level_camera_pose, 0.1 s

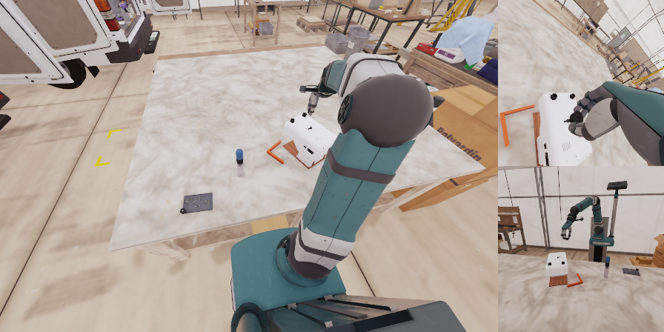R 278 447 640, 0 100 1, 25 -1 97, 19, tips 16 30 124, 24 65 125, 7 65 125. Base. Camera 801, 0 80 59, 100 0 0
R570612410500600501525499597019t500500500i500500500m500500500 B500500500

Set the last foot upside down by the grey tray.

R556611409500600500516500599005t501505499i500497499m500499500
